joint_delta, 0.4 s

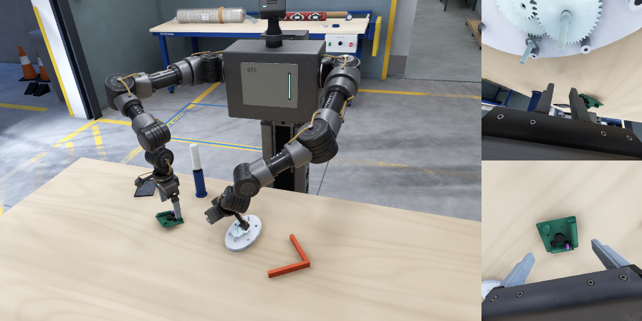R joints 94 36 -116 103 -66 -2 11, 504 -276 62, 0 0 -100, -58 -82 0, 110. L joints 79 0 -110 64 -39 32 44, 494 -113 39, -34 -59 -73, 86 -51 0, 30. Torso joints 706. Base. Camera 1369 365 865, -79 -32 -52, -33 94 -7

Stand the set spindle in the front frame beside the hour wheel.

R498500499499501498499500 L521505498525493488544500 T502 B500500500
